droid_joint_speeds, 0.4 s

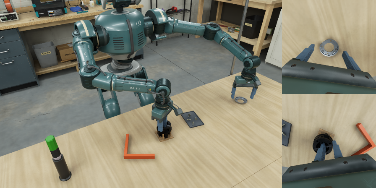R joints 78 13 -89 68 80 -85 26, 533 -45 73, -1 0 -100, 49 -87 0, 24. L joints 76 58 -94 58 92 -73 147, 515 497 36, 0 0 -100, -55 -83 0, 92. Torso joints 362. Base. Camera 1118 -418 721, -75 35 -56, 46 89 -5

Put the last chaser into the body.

[0.00, -0.02, 0.00, 0.00, -0.01, 0.00, 0.02, 0.78, 0.00, 0.00, 0.00, 0.00, 0.00, 0.00, 0.00, 0.16, 0.000, 0.000, 0.000, 0.000]
